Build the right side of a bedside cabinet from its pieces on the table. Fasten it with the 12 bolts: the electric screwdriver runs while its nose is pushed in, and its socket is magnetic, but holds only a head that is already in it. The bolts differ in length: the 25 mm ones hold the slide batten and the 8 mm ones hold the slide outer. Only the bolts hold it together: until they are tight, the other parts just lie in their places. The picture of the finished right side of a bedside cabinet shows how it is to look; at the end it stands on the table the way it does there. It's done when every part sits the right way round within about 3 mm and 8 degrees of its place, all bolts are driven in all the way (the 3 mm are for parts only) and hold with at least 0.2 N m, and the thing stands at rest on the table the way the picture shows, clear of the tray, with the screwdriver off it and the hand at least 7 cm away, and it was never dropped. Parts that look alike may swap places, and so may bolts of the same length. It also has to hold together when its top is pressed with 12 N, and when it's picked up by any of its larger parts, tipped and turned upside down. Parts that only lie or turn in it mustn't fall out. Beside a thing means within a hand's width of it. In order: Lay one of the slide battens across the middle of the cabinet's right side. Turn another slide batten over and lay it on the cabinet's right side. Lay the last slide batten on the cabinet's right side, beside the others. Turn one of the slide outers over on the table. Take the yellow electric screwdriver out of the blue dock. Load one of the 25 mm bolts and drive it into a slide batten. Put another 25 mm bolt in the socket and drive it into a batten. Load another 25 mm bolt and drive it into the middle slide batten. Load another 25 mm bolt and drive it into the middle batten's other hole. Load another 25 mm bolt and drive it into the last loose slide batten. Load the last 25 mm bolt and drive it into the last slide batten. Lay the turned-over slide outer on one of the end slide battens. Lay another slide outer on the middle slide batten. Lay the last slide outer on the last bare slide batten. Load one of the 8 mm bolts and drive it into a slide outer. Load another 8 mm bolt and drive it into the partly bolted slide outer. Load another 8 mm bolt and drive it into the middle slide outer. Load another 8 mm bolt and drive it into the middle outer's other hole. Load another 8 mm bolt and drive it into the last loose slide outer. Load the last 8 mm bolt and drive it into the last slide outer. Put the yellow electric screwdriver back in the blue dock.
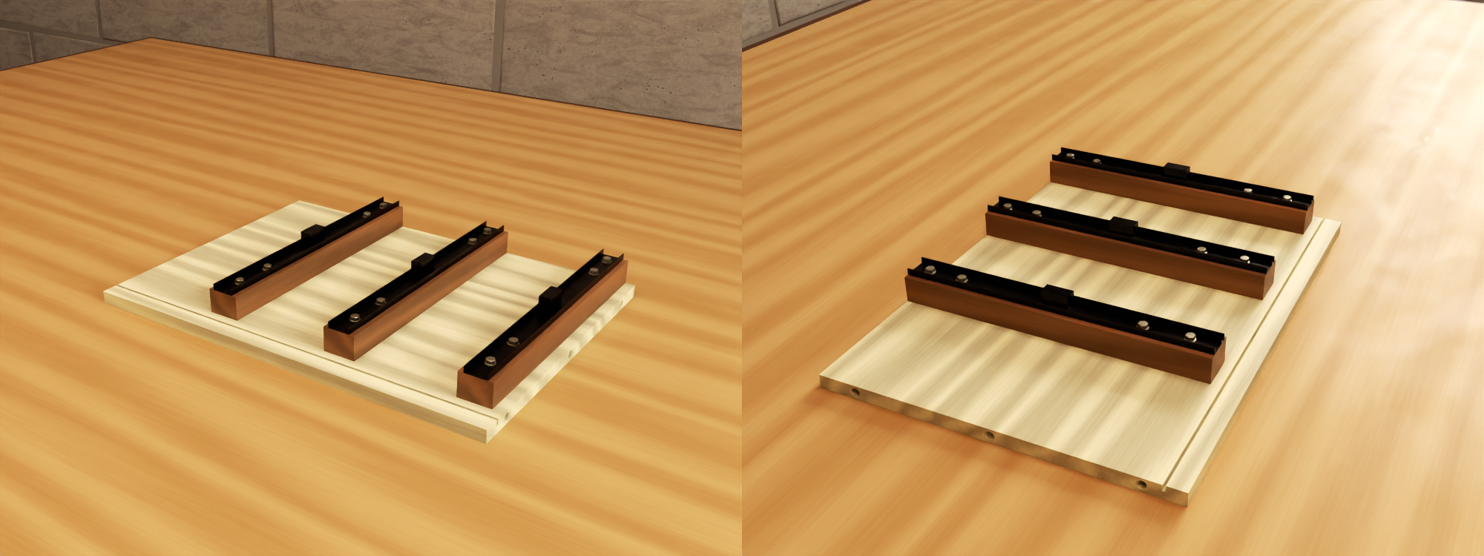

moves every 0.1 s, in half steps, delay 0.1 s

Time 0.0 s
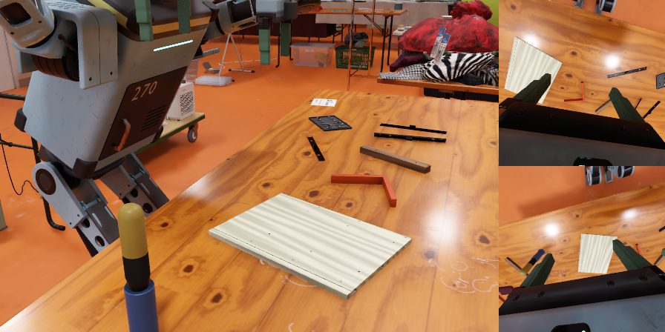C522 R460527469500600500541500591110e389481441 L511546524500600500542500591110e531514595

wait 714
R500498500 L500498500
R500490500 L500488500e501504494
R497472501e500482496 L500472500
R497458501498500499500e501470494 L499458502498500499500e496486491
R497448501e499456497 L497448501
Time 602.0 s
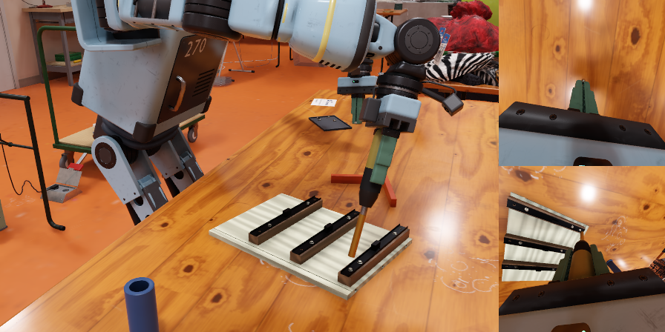C522 R544577424474592471500470405032e483513451 L573602580495594467414513549001e547550670

R533478588535484493500 L524488402483458516500
R539486598540482492500 L522490410486460515500
R542492605540482492500 L519490423488468512500
R544492606540482492500 L516492439490476508500
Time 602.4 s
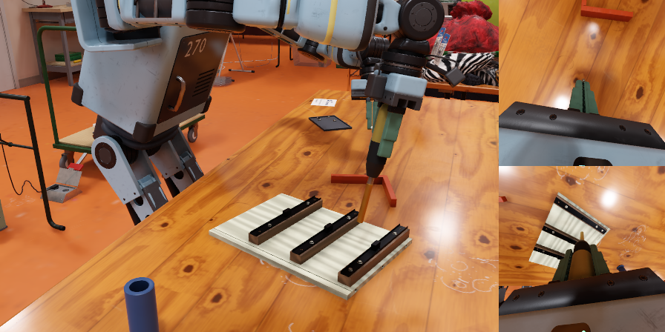C522 R551571444482598494511496401032e485512453 L579599556496589455401503516001e552557651

R543490607541480490500e523508521 L511494462494484506500
R541488606541480487500 L505496480497490505500
R539490605540482484500
R540488604538482483500 L499498497498500499500
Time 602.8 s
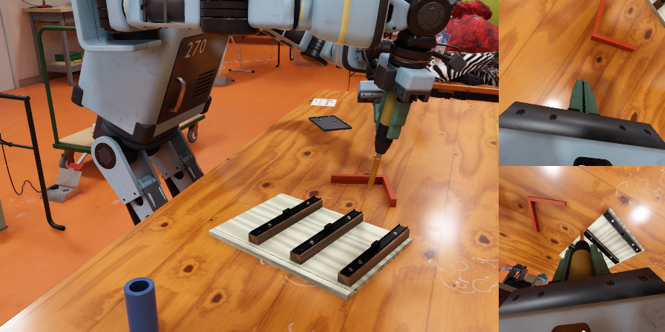C522 R559570464487598518525521405032e489514457 L581598549497587451400500505001e552558646

R541486606539482482500
R543484607538484479500
R540484604538484479500
R537486602537484478500
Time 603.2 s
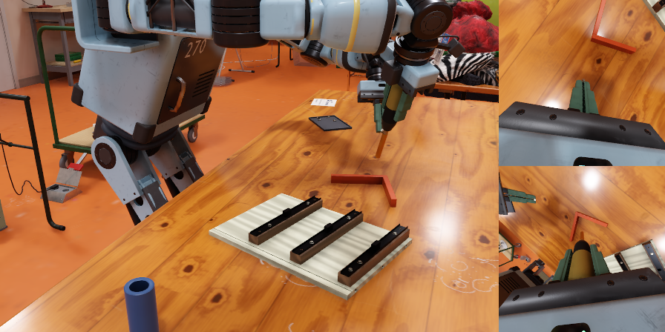C522 R569567490498588548543544421032e494520462 L581598548497587450400500505001e552558646

R536488599536486480500
R533490592532488482500
R526504577523490486500
R518518560512494491500
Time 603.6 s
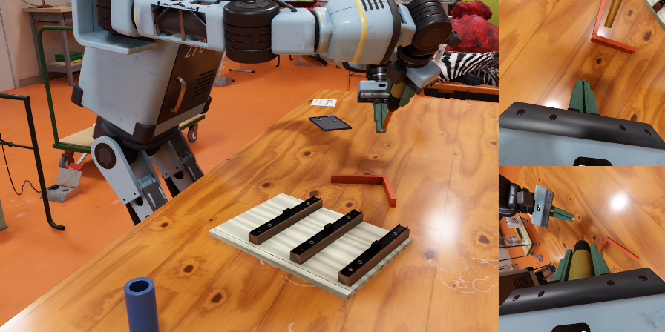C522 R576564509503575566556554437032e498525468 L581598548497587451400500505001e552558646

R509520538507498497500
R501514522 L500500500
R499506509
hold
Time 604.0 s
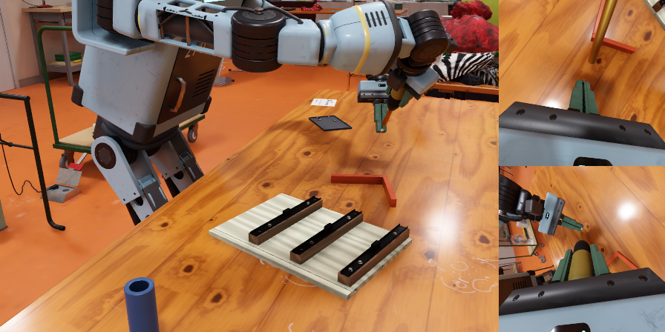C522 R579568519504570571560555442032e500529472 L581598548497587450400500505001e552558646

hold
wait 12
R501500503
R503506511
R504512516
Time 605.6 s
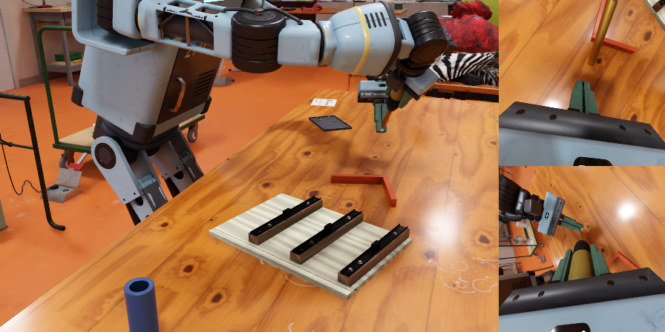C522 R579569519504571571560555442032e500529472 L581598548497587450400500505001e552558646

R505514519
R506514518
R505512515 L500500500
R501508510
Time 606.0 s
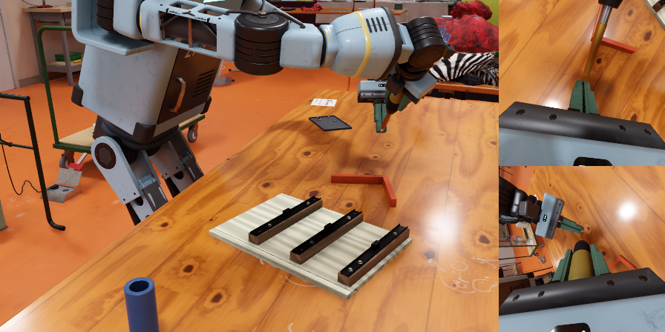C522 R580572523503571571560555442032e501531475 L581598548497587450400500505001e552558646

R499504506 L500498500
R500502504
R500500504
R501498505
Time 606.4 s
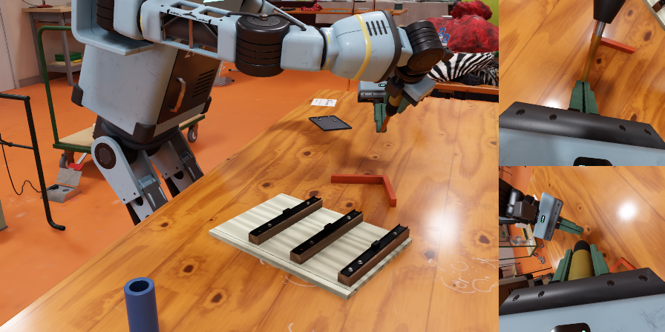C522 R580573524504571571560555442032e502531476 L581598548497587451400500505001e552558646

R502498504501500498500
R504500500
hold
R501502498
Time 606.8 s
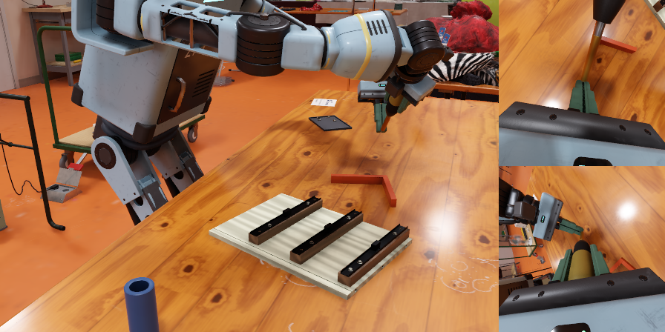C522 R580573525503571571560555442032e502531476 L581598549498587451400500505001e552558646

R498502499
R496500500
R496498502
R497498505
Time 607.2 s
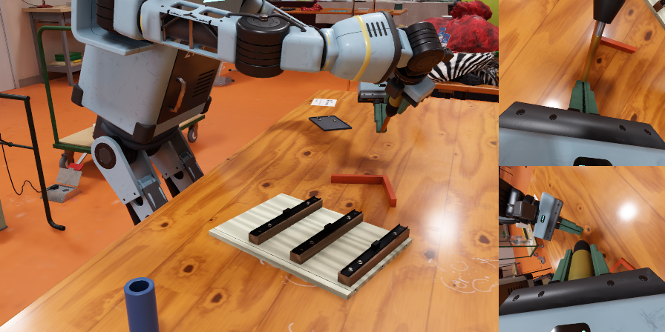C522 R580574524504570571560555442032e501532475 L581598549497587451400500505001e552558646

R501498505
R501498505502502504500
R502500504502512513500
R501502503502522524500
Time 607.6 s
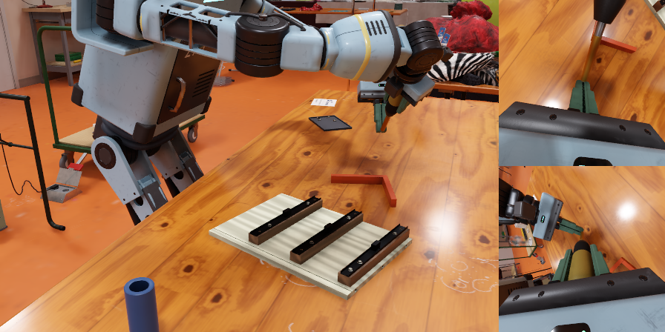C522 R580573525504571570558556441032e502531475 L581598549497587451400500505001e552558646

R501502503502530532500
R500500504503536534500
R500500504502536536500
R499500502502536536500e502488501
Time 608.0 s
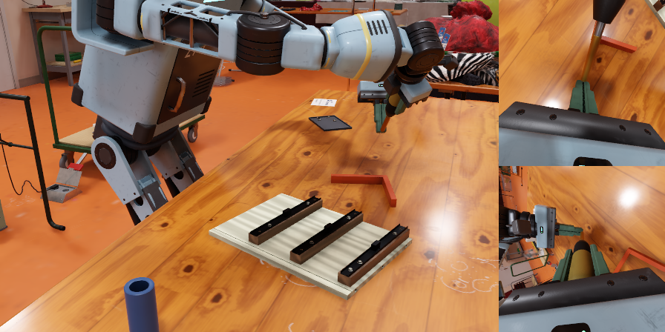C522 R580574525504571570529567431032e502531476 L581598549497587451400500505001e552558646

R500502504502536536500
R500502504502536536500
R500504504503536537500
R501500503502536536500
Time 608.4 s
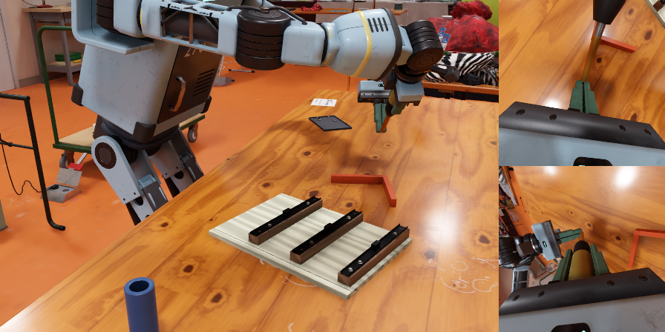C522 R580574525504571570496570429032e502529476 L581598549497587451400500505001e552558646

R500500504502536536500
R498500503502536536500
R498500503503536534500
R499500502502534532500
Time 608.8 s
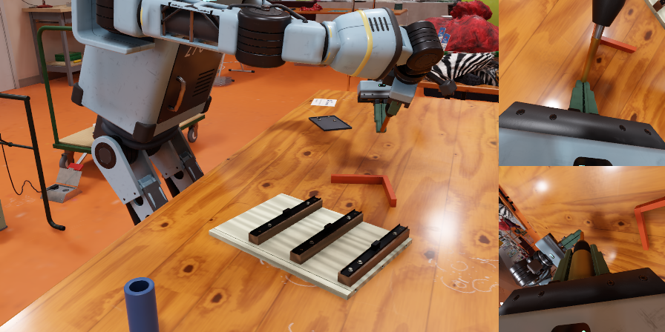C522 R580574525503572570459565436032e502528476 L581598549497587451400500505001e552558646

R501500503502526527500
R501500503503518518500
hold
R500500504501502503500
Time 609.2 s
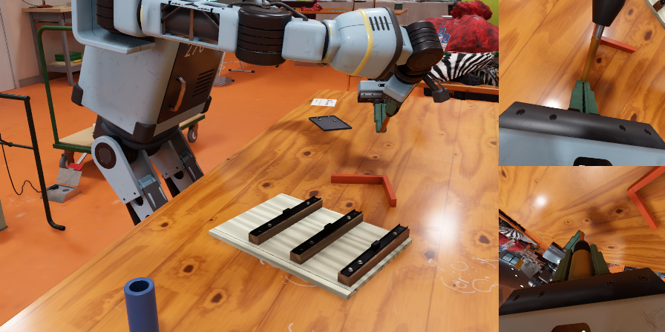C522 R580574525504572570435554447032e502527475 L581598549497587451400500505001e552558646

hold
hold
hold
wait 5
L499500497500500500514
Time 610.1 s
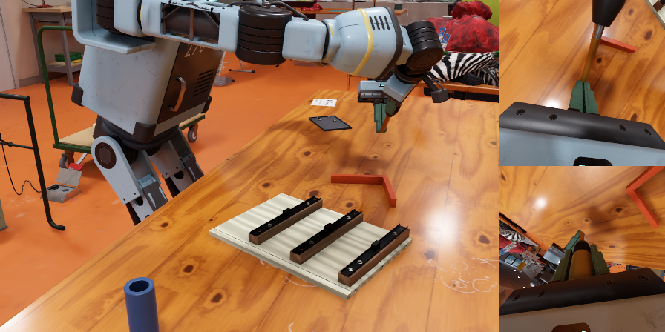C522 R580574525503572569434554447032e502527476 L581598549497587451400500505002e552558646

L499500497500500500512
hold
hold
hold
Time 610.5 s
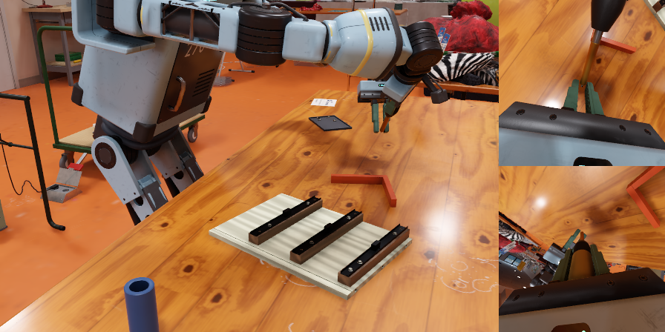C522 R580574526503572570434554448032e502527476 L581598548497587451400500505014e552558646

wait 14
R499498497
R499490490 L499490509
R500482481 L498480522500500500495
R498478473497498498500 L497478540501492503500
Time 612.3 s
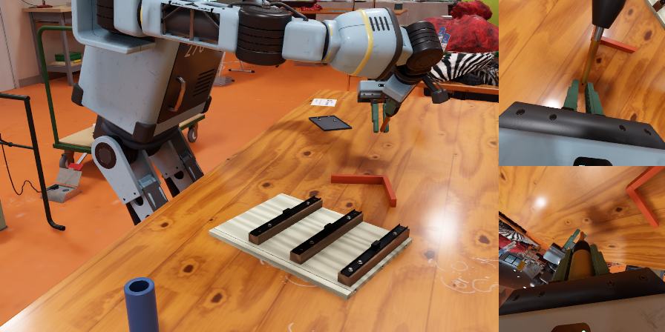C522 R580574525503572570434554447032e502527476 L581598549497587451400500505014e552558647

R495482462493494496500 L492486556505482508500
R491486445485490493500 L482498573510468515500
R487492429479486492500 L471510587514456520500
R481494411474480489500 L466516599517450522500
